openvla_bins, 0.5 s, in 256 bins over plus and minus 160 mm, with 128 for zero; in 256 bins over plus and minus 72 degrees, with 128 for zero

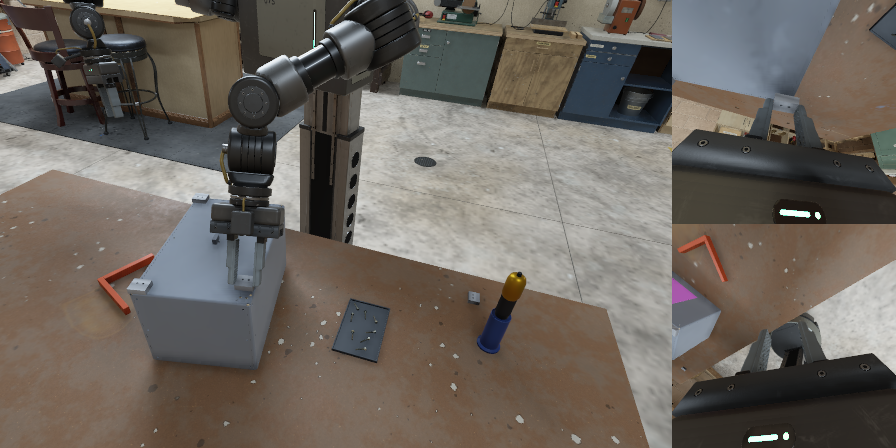R -587 -296 1026, 8 91 41, -74 -22 63, 39. L -152 89 648, -8 99 10, 100 9 -3, 30. Base. Camera 678, 5 -81 -58

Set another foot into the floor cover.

128 128 128 128 128 128 91 127 136 122 128 128 128 55 128 128 128
